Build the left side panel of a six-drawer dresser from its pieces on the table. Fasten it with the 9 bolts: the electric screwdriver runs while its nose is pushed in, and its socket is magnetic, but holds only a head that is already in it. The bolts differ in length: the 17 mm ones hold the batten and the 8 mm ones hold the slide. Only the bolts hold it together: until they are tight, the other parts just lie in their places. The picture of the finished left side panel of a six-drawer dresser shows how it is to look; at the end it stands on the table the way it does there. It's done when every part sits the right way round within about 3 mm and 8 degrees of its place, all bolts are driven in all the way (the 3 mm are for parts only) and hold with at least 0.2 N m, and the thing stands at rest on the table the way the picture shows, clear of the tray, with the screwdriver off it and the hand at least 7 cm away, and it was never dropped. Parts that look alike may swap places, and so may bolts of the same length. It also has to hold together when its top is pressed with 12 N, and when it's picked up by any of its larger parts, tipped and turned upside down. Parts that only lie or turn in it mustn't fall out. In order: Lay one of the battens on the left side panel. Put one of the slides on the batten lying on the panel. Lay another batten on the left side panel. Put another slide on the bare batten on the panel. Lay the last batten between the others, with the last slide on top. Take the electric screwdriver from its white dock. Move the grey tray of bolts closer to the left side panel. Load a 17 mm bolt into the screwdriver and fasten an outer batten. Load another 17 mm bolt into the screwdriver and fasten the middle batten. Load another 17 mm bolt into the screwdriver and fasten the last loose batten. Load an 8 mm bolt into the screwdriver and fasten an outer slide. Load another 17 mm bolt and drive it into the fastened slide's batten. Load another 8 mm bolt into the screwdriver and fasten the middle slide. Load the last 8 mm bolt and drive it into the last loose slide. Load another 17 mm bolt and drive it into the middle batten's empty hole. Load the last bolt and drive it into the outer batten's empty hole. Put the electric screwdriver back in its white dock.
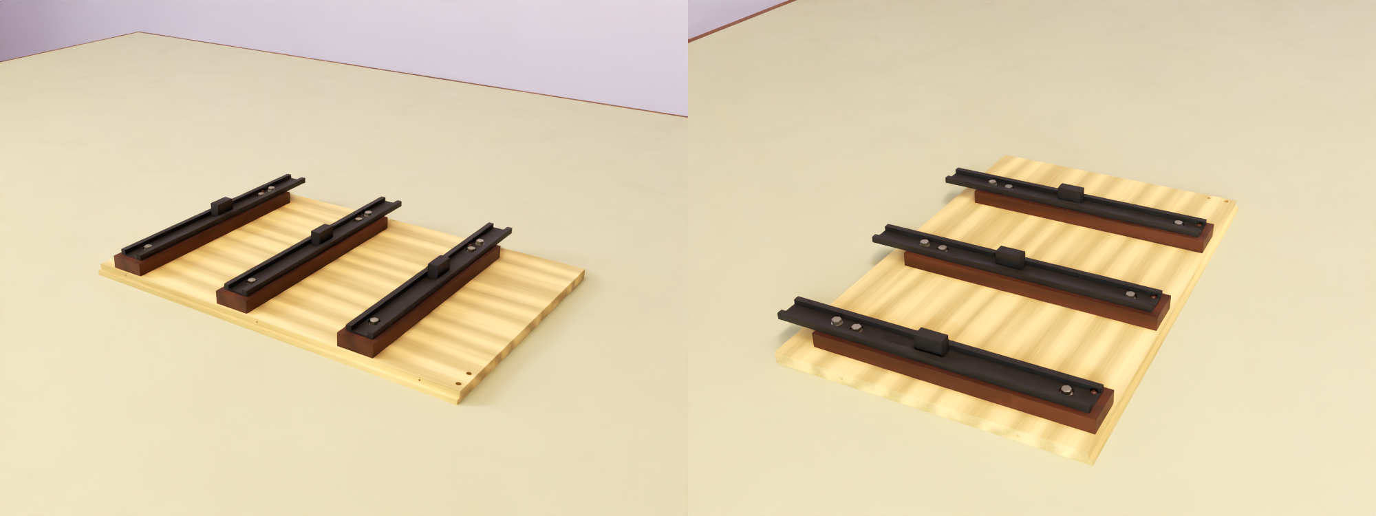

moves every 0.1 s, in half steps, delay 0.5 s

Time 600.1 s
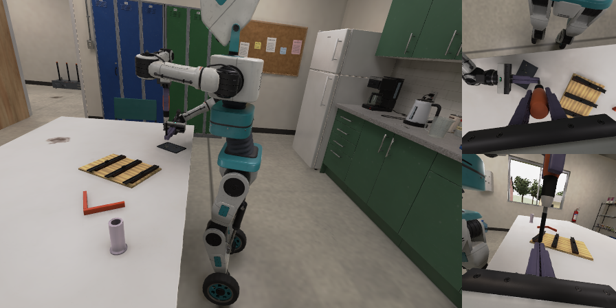C524 R420626562493513401400500507001e488579646 L420586562501600499516499401035e421527489

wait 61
R500500500500500500514
R500500500500500500513
hold
hold
hold
hold
R502498506 L499498496
R502498518 L501498490
R502496525 L500498486
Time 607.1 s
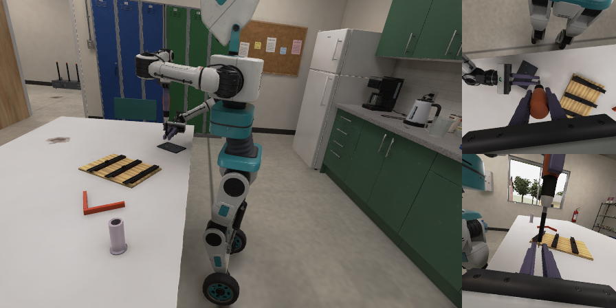C524 R420626562493513401400500507014e488579646 L420586562501600499516499401035e421527489

R503496527 L499498484
R503496519 L497500488
L498500494
hold
R500502500
hold
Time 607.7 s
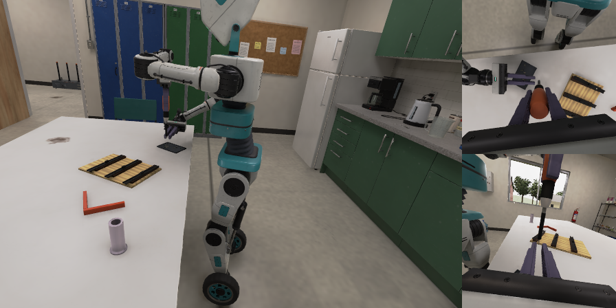C524 R421625567493513401400500507014e489578647 L420586560501600499516499401035e420527486

R500500500
B500500501
R498496497500498500500 L499494496 B500500507
R495498489500496500500 L497494488500496500500 B500500518
R491500475500494500500 L492496477500494500500 B500500530
R490500466500490500500 L491498468500492500500 B500500541
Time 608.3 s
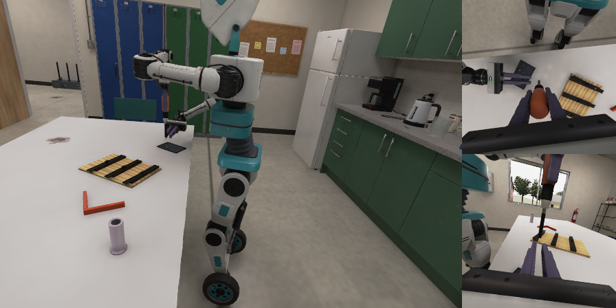C524 R421625568493513401400500507014e489578647 L420587559501600499516499401035e420527485

R491498465500490500500 L494498466502490499500 B500500550
R493500468500492500500 L495498467500490500500 B500500558
R496500472500492500500 L497498471500492500500 B500500565
R497500473501492502500 L499500474500494500500 B500500571
R499500477501494502500 L503500479500494500500 B500500575
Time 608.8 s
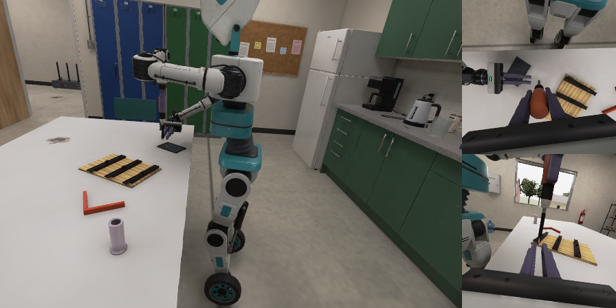C524 R417625558503513401400500497014e481578644 L417586549501600499526499403035e422527478

R501500483500496500500 L503498483 B500500577
R502498489e492494488 L503496491499498498500 B500500577
R501500494 L501498494499498498500 B500500576
R500500500 B500500574
R501500504 L499498503 B500500569
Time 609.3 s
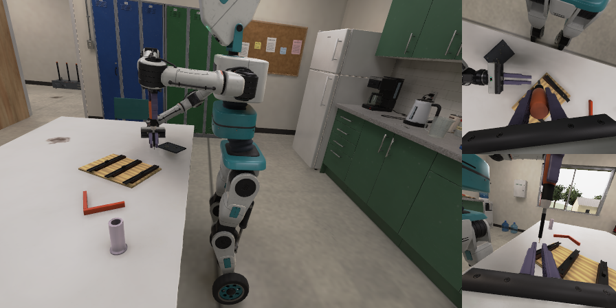C524 R414625521538513408408500462014e444580618 L417586512501600500558500419035e443528443

R497500509501502502500 L497496509498504501500 B500500563
R494500516500504500500 L492496517498506501500 B500500556
R490500521500506500500 L490498521500506500500 B500500547
R488500525500508500500 L487498523500506500500 B500500537
R487500528500510500500 L486498526500508500500 B500500526
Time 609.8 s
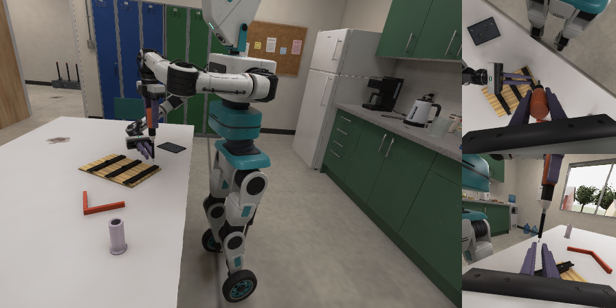C524 R420625493561513422421500438014e425580597 L425586485502600500578499438035e466528427

R485500532500510500500 L484498530500510500500 B500500515
R484500534500510500500 L482498531501510502500
R484500530500508500500 L483498528501508502500
R491500523500506500500 L488498522500506500500
R495498511 L495498511
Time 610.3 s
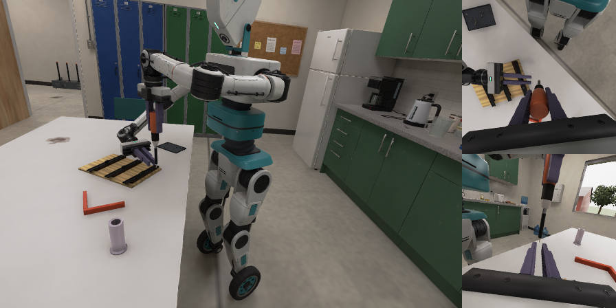C524 R425625480571513430430500429014e412579582 L432586473502600500585499448035e485528423

R499502506 L498500504
hold
L500500500
hold
hold
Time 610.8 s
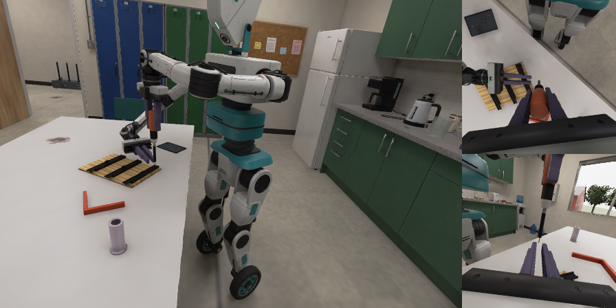C524 R423625486566514426426500433014e413577589 L428586479501600500582499443035e482528428

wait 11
R500498500499498503500
R499494503498492508500 L503494501
R501490504498482516505 L506494498
R501488502496472527500 L511496495
R501488502496462537503 L514498493
R502490506494458542500 L519500492
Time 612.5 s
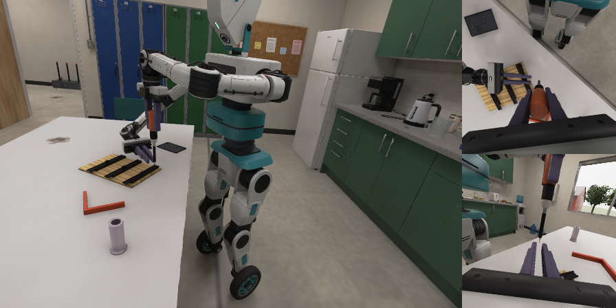C524 R423625486567513427426500433014e413577590 L428586479501600501582499443035e481528428

R499490506493456543505 L525500491
R496494508493456543500 L531500489
R493496504494456545503 L536498488
R493498504494456545500 L537498487
R492500503491458544505 L537496487
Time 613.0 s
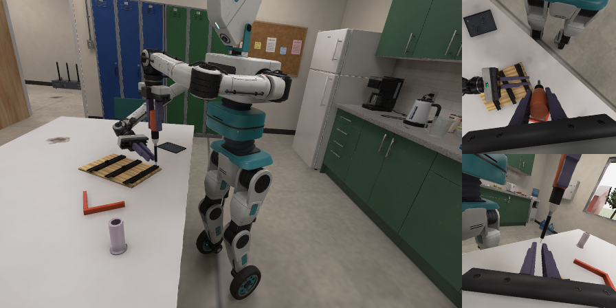C524 R423623487576526441443484419014e408573584 L430586478501600500582499443035e483528426

R491502504492458546500 L536496486
R488504503492456546500 L534496487500500500500
R487506502492456546500 L534498487
R485510503492458546500 L534498487
R485510503492458546500e490468485 L536498488
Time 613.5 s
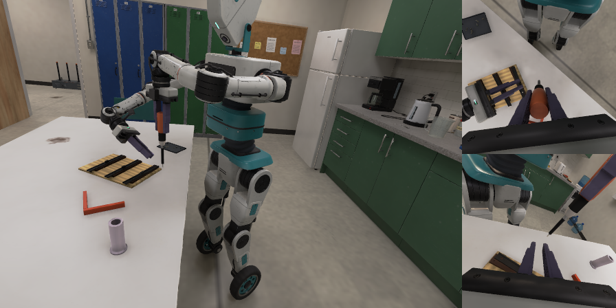C524 R421621488578556471491464407020e402564573 L439586475501600500582500443035e488529420

R486512500492458546504 L536500488
R483514497495458547500 L536500488
R483518497495458547505 L534498490
R482518495494460545500 L529496490500500500500
R486522497495466539503 L525496491
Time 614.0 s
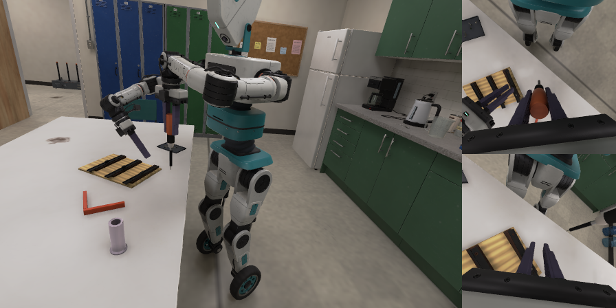C524 R417623489551586494549466420022e398554566 L449586471500600500582500443035e496530413

R489530498497474528500 L519496492
R494534499498484516500 L516498494
R499528498500494507500 L509498496
R500518500499498503500 L505498497
L503498498
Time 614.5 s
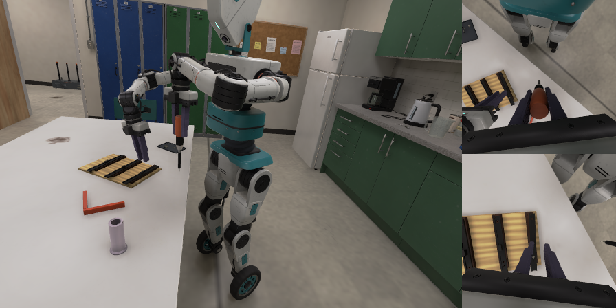C524 R413627488514599501583488446027e397550562 L458586469500600501582500443035e501530409

R499502503
hold
hold
hold
hold
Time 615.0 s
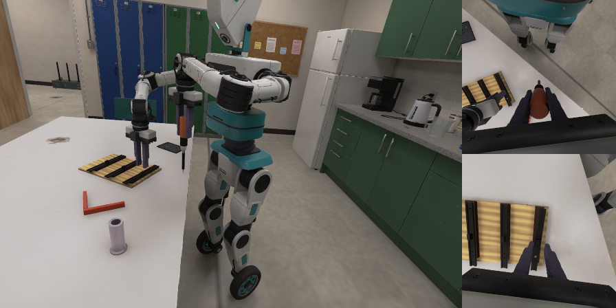C524 R411634488499600500591501458028e398552560 L461586467501600500582500443035e504530407

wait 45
R500504500
R500510500
R498518501501500502500
R494526502
R493528500501500502496
R496524501
R497518499500500500495
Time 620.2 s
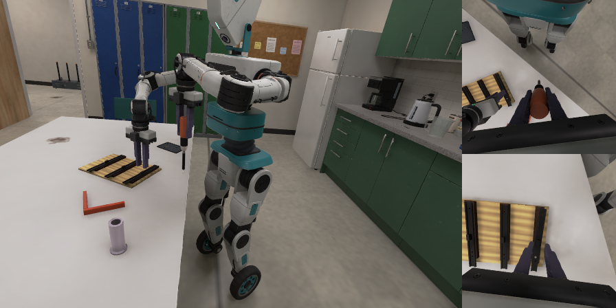C524 R411634488499600500591501458028e398552560 L462586467501600500582500443035e504530407

R498512501500500500505
R500506500
hold
hold
R500500500500500500477
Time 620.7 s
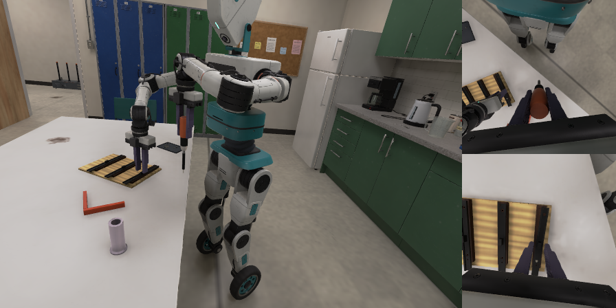C524 R410641488498600501591502458028e399555559 L462586467501600500582500443035e504530407

hold
hold
hold
hold
hold
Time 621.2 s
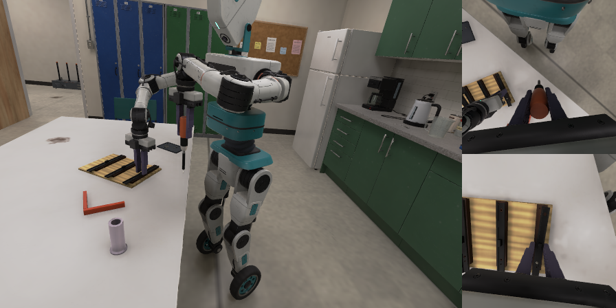C524 R410642488498600501591502458013e399555559 L462586467501600500582500443035e504530407

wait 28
R500498500
R500494500
R502492499
R502492499
R502494499
hold
hold
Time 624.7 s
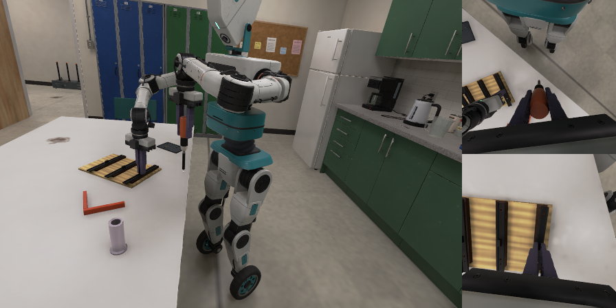C524 R410642488498600501591502458007e399555559 L462586467501600500582500443035e504530407

hold
hold
hold
hold
hold
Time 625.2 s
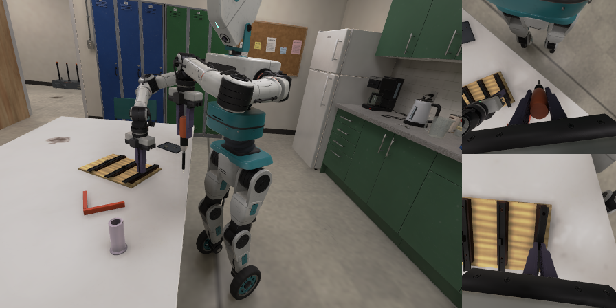C524 R410641488498600501591502458007e399555559 L462586467501600500582500443035e504530407

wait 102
R500500500500498500500
R498500501499494498500
R497502502499492498500
hold
R499502503500496500500
R499504503
R500504500
R500504500
R500504500
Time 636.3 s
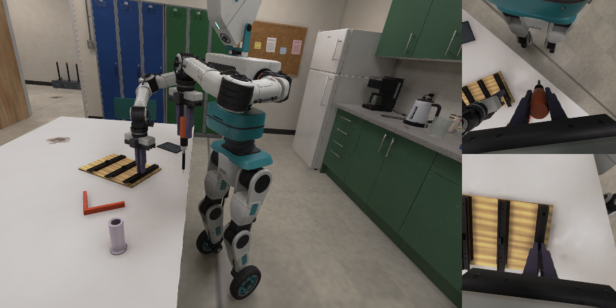C524 R410641488499600500592501461007e399555559 L462586467501600500582500443035e504530407

hold
hold
hold
hold
hold
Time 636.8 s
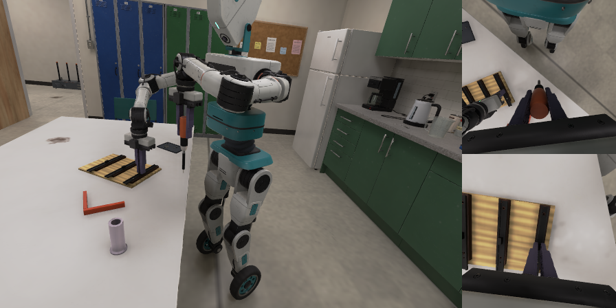C524 R410642488499600500593501463007e399555559 L462586467501600500582500443035e504530407

hold
hold
hold
hold
hold
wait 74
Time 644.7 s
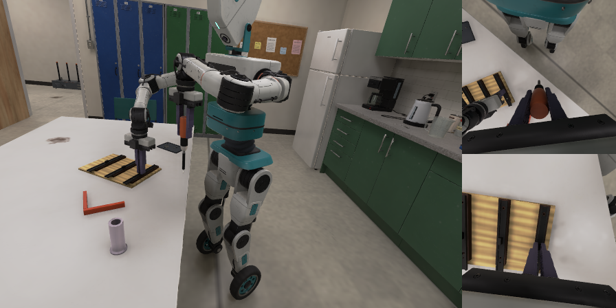C524 R410643488499600500593501463007e399555559 L462586467501600500582500443035e504530407

hold
hold
hold
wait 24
R500502500500500500515
hold
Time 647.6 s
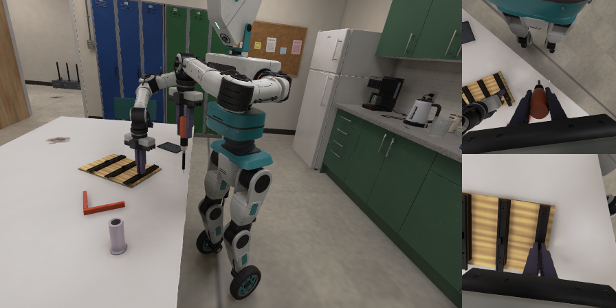C524 R410643488499600500593501463007e399555559 L462586467501600500582500443035e504530407

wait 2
R500498500
R500494500
R499486498
R500474500
R501460502
R500450500
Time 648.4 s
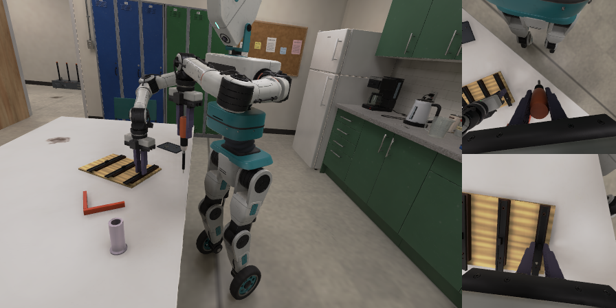C524 R410643488499600501593501463022e399555559 L462586467501600500582500443035e504530407

R499446498
R500456500
R501468502
R501484502
hold
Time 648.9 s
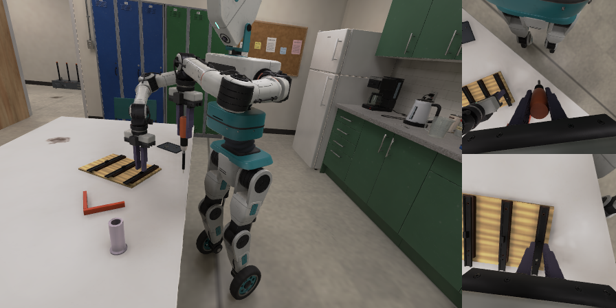C524 R410637489499600500593501463022e398553560 L462586467501600501582500443035e504530407

hold
hold
hold
hold
R499496503 L498494501 B500500495
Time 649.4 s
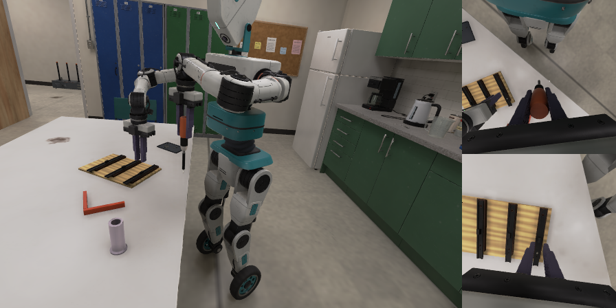C524 R410627488499600500593501463022e397548561 L462586467501600500582500443035e504530407

R495496511500504500500 L494494506500502500500 B500500485
R491498523500506500500 L487496513500506500500 B500500474
R489500534500508500500 L482498519500510500500 B500500463
R490500535500510500500 L483498521500510500500 B500500453
R493500536499510498500 L483498521498508501500 B500500444
R494500535499508498500 L486498522499508503500 B500500437
R497500531500506500500 L489498519501508502500e487492513 B500500431
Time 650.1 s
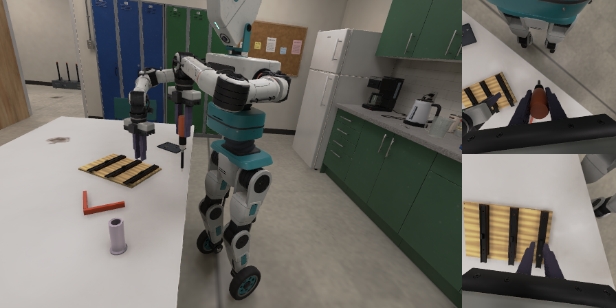C524 R408627493499600501591501459022e398548564 L459585469501600501580500440035e501530408

R499500524500506500500 L492498517500506500500 B500500427
R502500521500506500500 L493498512500504500500 B500500424
R503500515 L495498511500504500500 B500500422
R501500509500502500500 B500500422
B500500425
